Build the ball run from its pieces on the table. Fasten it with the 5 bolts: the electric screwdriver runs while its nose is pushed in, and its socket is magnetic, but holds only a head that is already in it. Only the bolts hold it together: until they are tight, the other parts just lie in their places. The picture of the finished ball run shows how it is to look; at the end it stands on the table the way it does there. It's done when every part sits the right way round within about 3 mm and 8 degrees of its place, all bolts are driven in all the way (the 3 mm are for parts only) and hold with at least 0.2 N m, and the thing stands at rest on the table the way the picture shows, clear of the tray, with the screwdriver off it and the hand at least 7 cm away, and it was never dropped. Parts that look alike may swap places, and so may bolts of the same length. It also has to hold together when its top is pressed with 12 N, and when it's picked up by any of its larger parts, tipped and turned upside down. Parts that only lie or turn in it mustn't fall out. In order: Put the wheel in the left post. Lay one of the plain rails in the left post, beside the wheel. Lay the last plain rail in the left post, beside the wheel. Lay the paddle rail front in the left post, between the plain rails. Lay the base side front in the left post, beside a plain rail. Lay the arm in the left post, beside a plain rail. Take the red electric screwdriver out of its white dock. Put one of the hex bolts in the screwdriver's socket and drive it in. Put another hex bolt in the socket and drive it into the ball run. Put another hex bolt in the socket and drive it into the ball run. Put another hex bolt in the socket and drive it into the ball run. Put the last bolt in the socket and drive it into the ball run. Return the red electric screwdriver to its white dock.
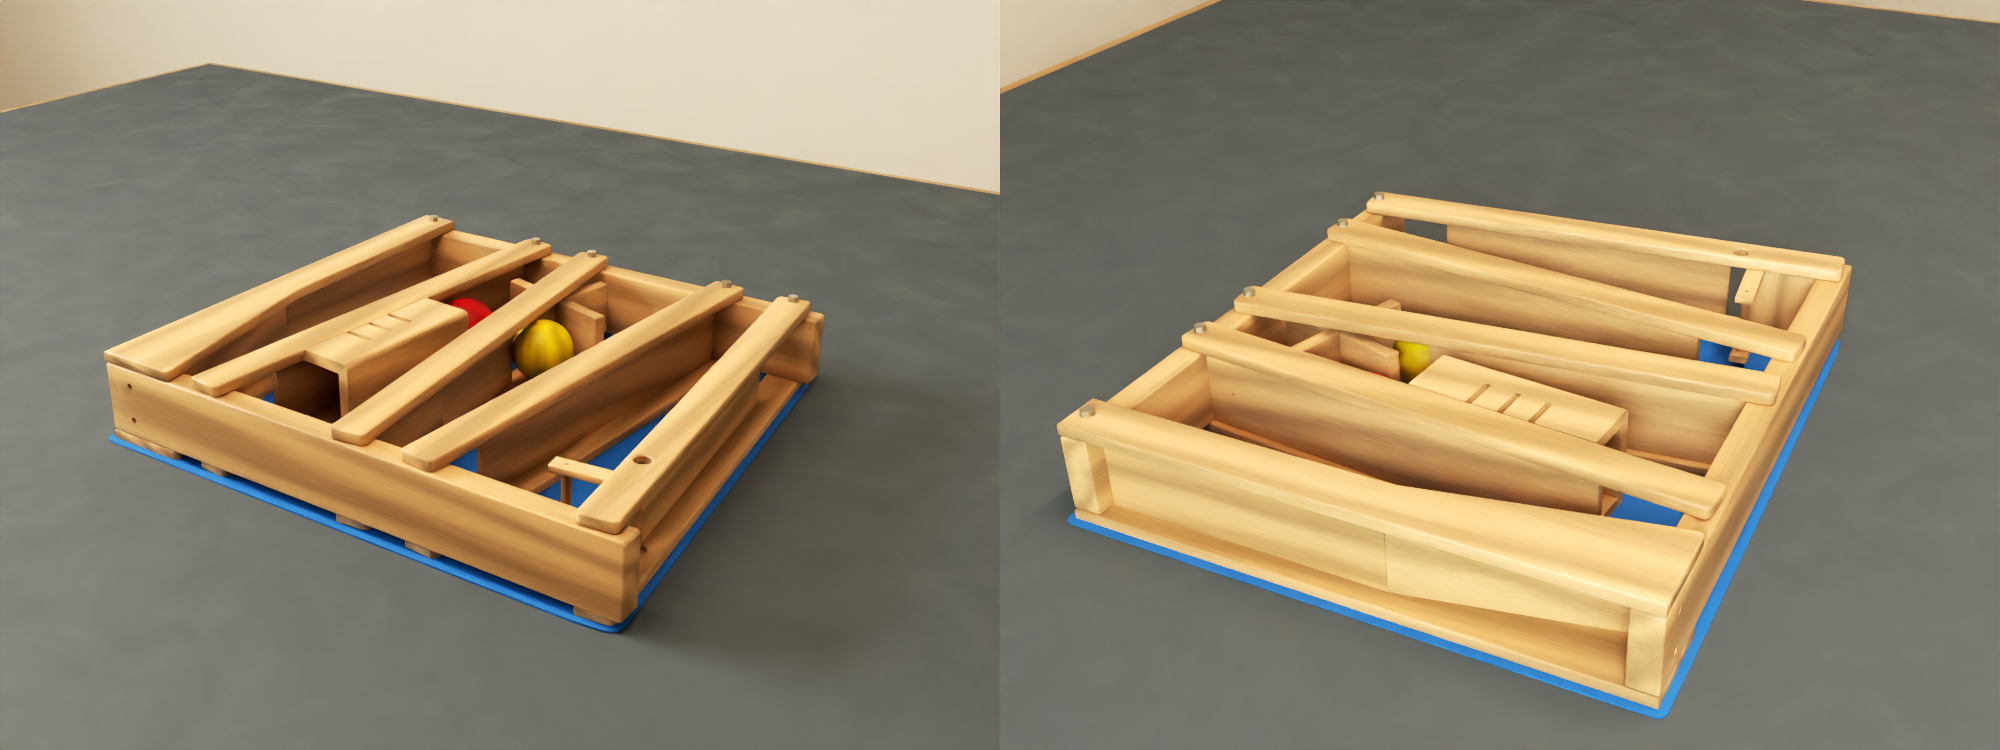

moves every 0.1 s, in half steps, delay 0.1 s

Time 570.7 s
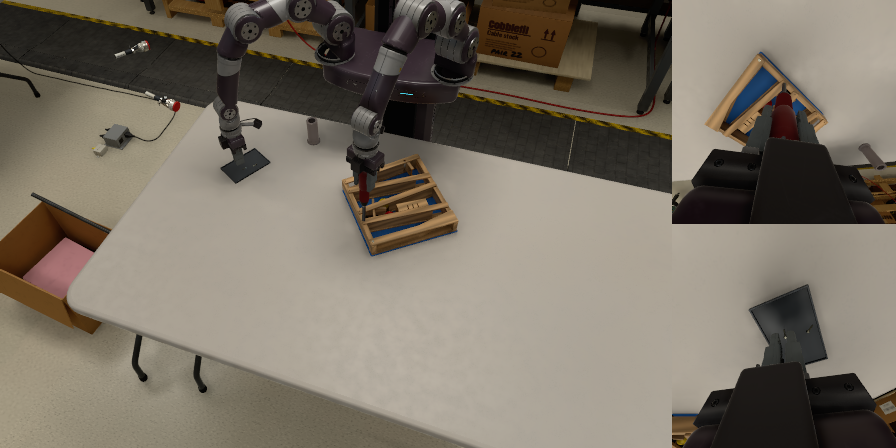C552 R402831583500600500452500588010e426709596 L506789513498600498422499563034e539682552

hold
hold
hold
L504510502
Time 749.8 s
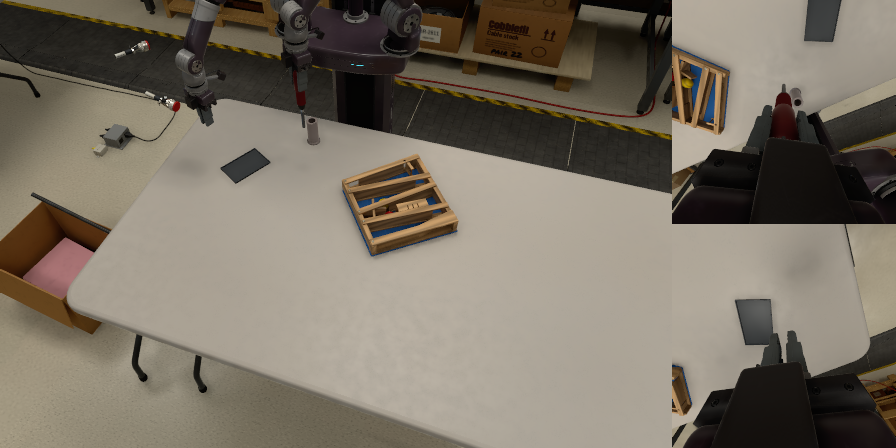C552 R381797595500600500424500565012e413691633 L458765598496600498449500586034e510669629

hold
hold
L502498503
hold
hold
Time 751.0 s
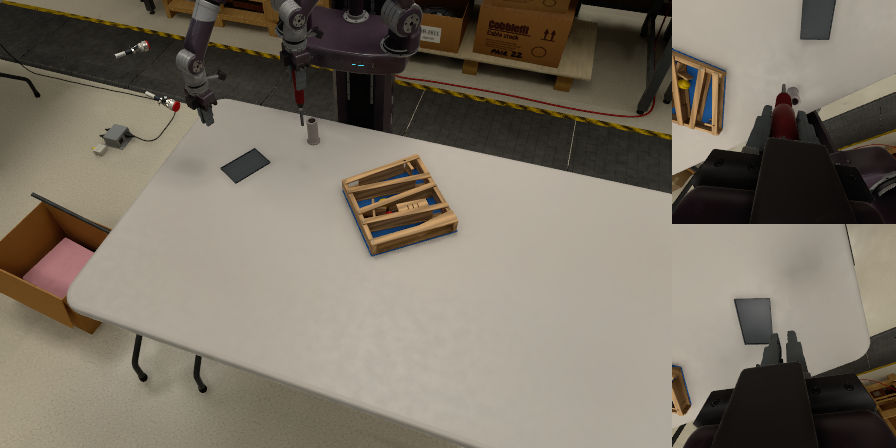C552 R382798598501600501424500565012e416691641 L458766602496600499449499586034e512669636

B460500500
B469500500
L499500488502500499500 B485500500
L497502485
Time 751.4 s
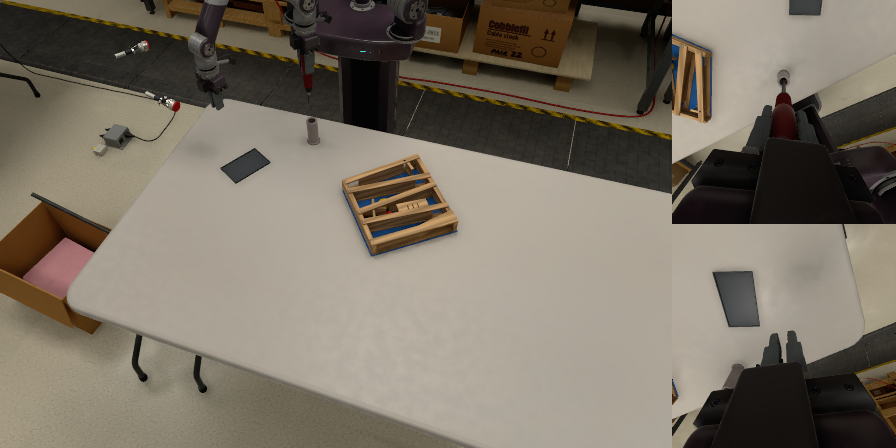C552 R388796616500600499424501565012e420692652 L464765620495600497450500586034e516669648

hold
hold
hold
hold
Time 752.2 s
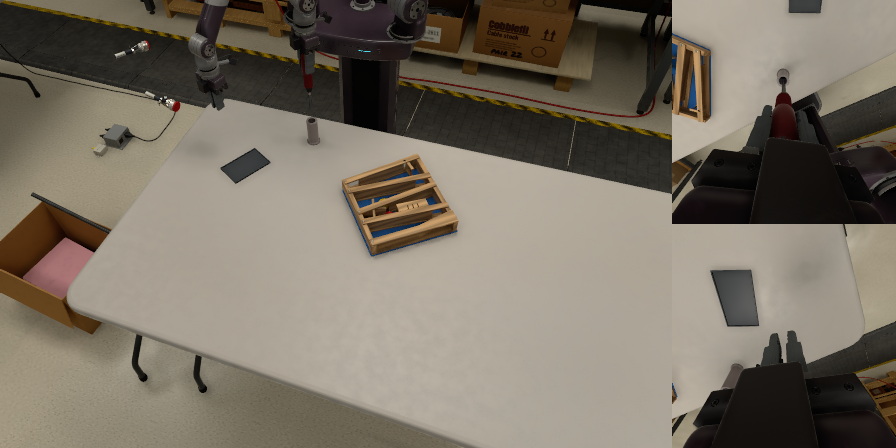C552 R387797614500600500424500565012e420692652 L464765618496600498450500586034e516669648

hold
hold
hold
hold
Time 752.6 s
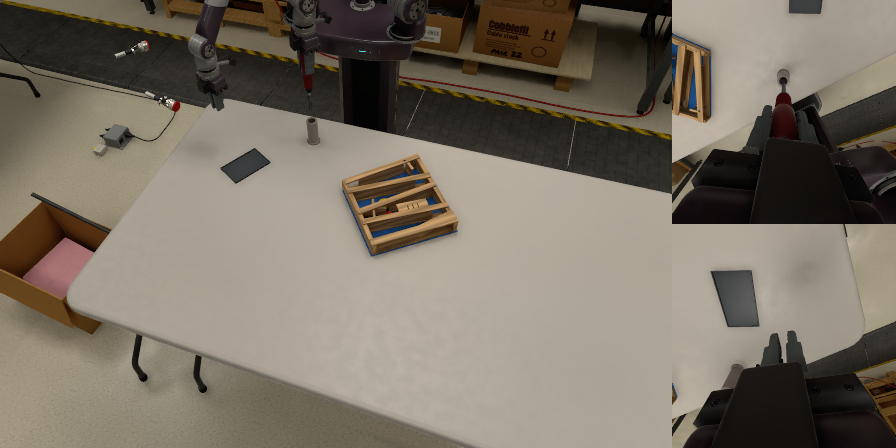C552 R387797614500600500424500565012e420691652 L464765618496600498450500586034e516669648

hold
hold
hold
hold
hold
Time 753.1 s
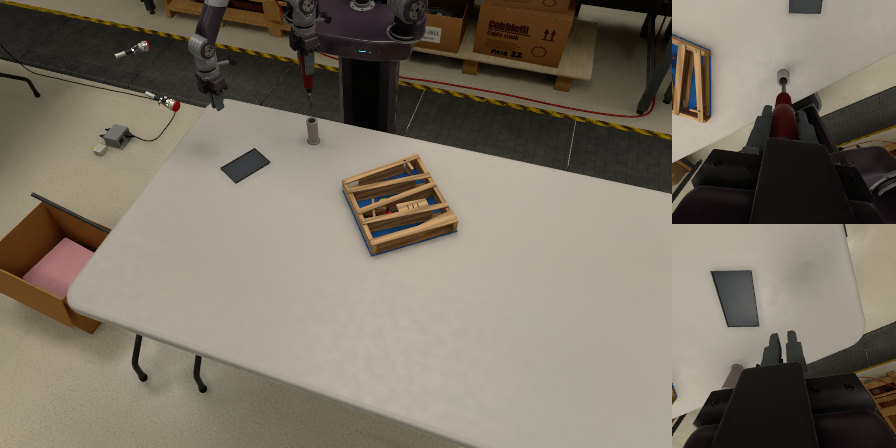C552 R387797614500600500424500565012e420691652 L464765618496600498450500586034e516669648

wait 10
L503504501
L503512501
L504526502
L504540502
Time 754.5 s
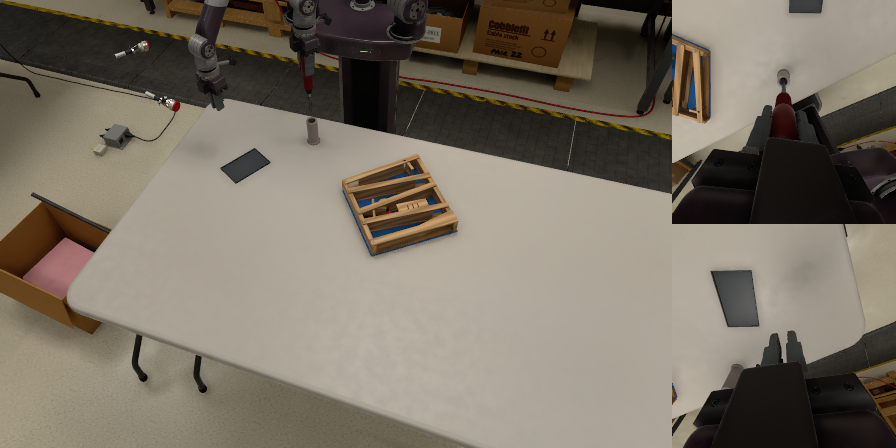C552 R387797614500600500424500565012e420691652 L464768618496600498450500586034e514670647

L504556502
L503566501
L503572501
L504572502
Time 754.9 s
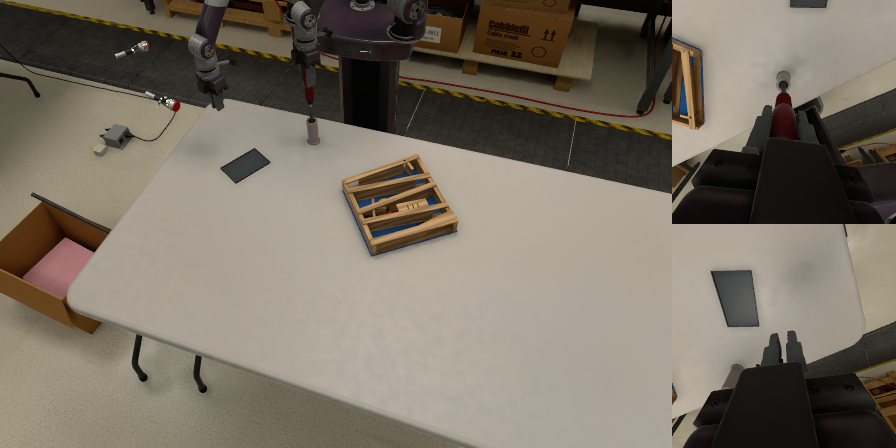C552 R387797614500600500424500565012e420691652 L464779618496600498450500586034e510674644

L504562502
L503552501
L503538501
L503524501
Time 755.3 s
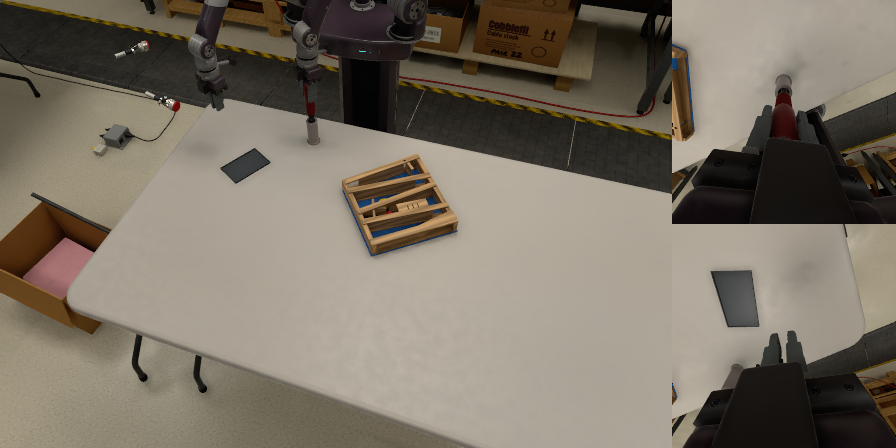C552 R387797614500600500424500565012e420691652 L464794618496600498450500586034e503681640

L504512502
L501504502
hold
L504498502
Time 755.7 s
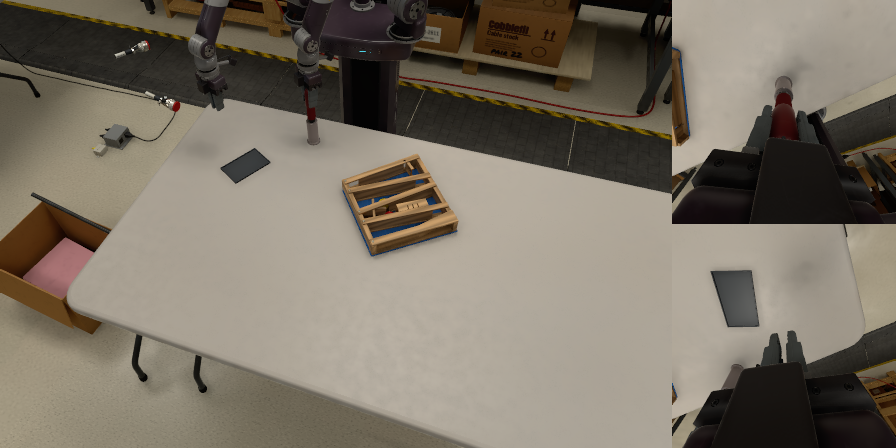C552 R387797614500600500424500565012e420691652 L464798618496600498450500586034e501684639

hold
L504498502
hold
L504498502
hold
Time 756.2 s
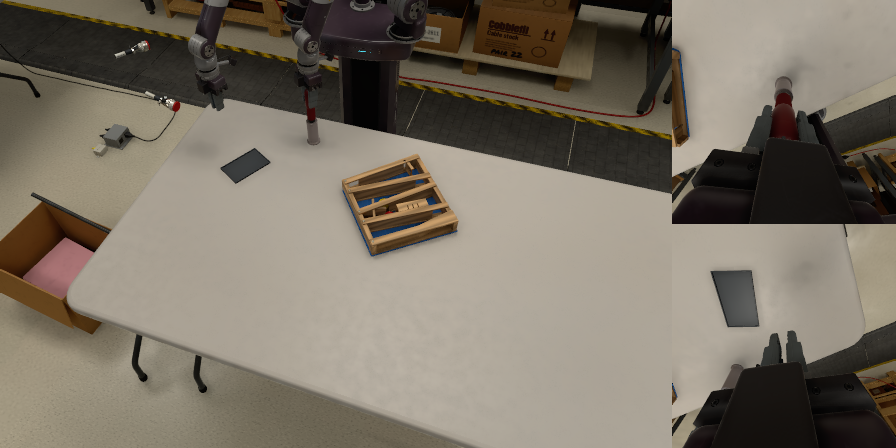C552 R387797614500600500424500565012e420691652 L464799618496600498450500586034e501684639

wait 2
L504500502502500499522
hold
L503498501500500500500
hold
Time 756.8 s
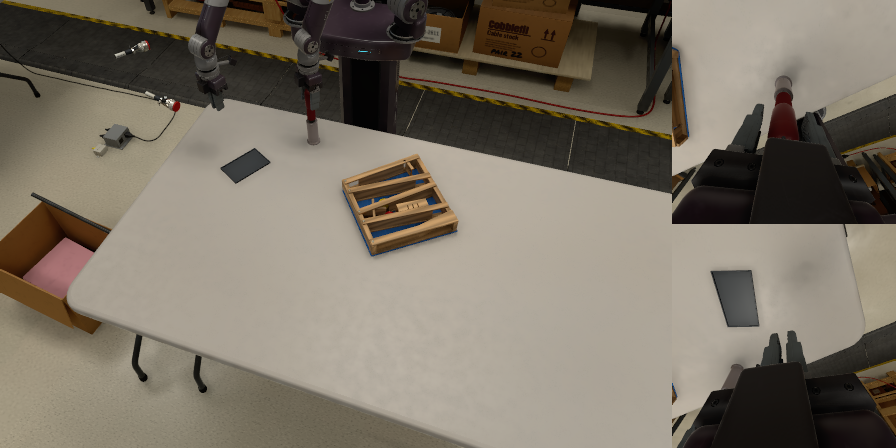C552 R387797614500600500424500565012e420691652 L464799618496600498450499586056e501684639

hold
L501494502
L501488502
L503478501
L504466502
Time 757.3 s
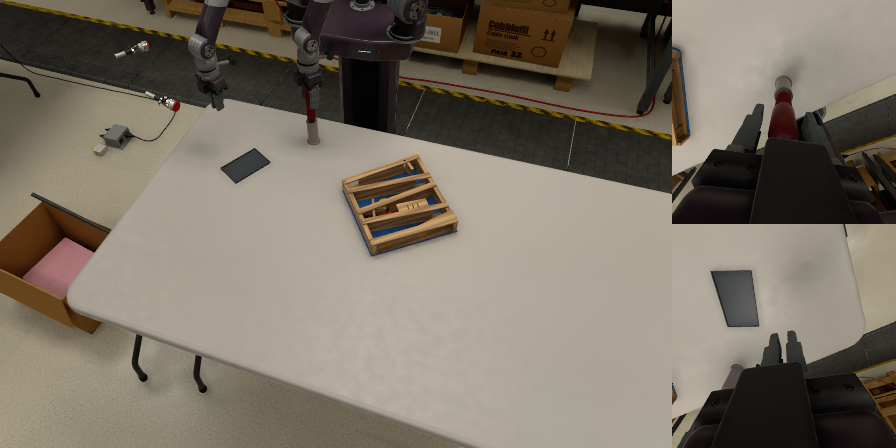C552 R387797614500600500424500565012e420691652 L464796618496600498450499586056e502682639

L502450503
L501438502
L503436501
L503444501
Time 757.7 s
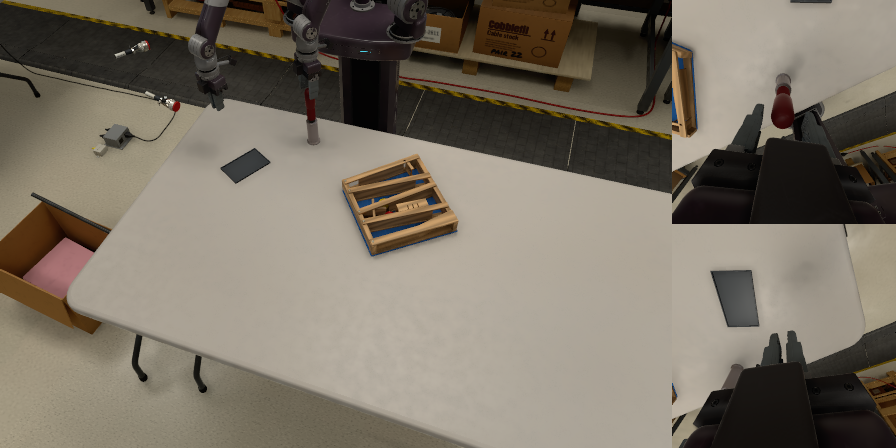C552 R387797614500600500424500565012e420691652 L464784618496600498450499586056e508676643

L503458501
L503472501
L501484502
hold
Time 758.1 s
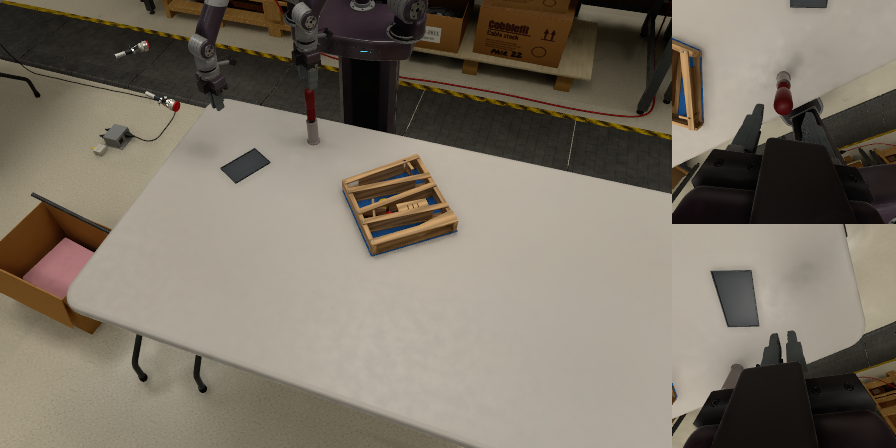C552 R387797614500600500424500565012e420692652 L464778618496600498450499586056e511673645

hold
hold
hold
hold
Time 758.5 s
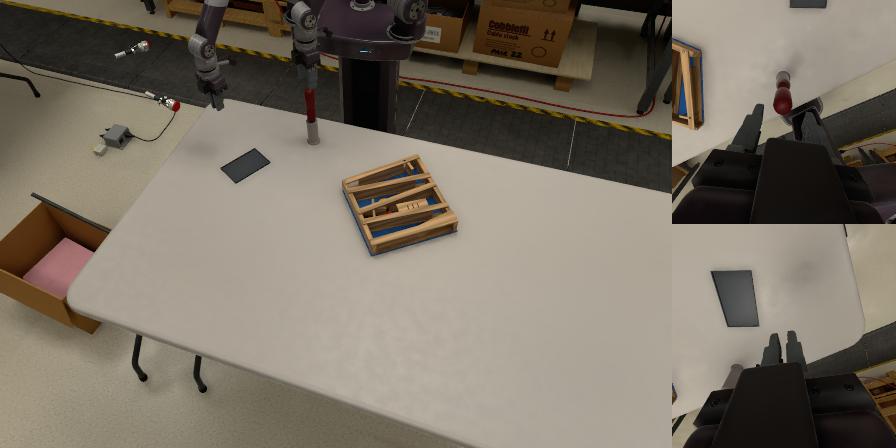C552 R387797614500600500424500565012e420691652 L464778618496600498450499586056e511673645

hold
hold
hold
hold
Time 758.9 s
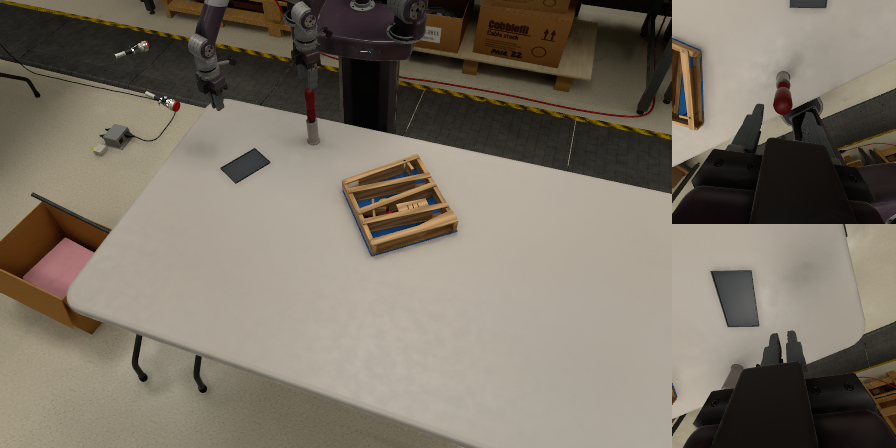C552 R387797614500600500424500565012e420691652 L464778618496600498450499586056e511673645

done
